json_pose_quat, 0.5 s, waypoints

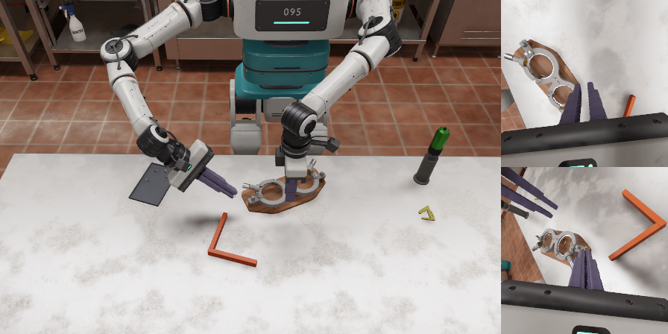R 526 -174 86, 6 71 -70, 45 -64 -62, 2. L 558 -18 115, 0 0 -100, 100 -2 0, 14. Base. Camera 1245 -138 984, -67 2 -74, 2 100 0
{"right": {"position": [0.526, -0.174, 0.086], "rotation": [0.371, -0.900, -0.200, -0.114], "gripper": 0.002}, "left": {"position": [0.558, -0.018, 0.115], "rotation": [0.002, 0.714, 0.701, 0.000], "gripper": 0.014}, "base": [0.000, 0.000, 0.000]}

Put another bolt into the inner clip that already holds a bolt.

{"right": {"position": [0.547, -0.105, 0.086], "rotation": [0.367, -0.741, -0.494, -0.268], "gripper": 0.000}, "left": {"position": [0.559, -0.018, 0.115]}}
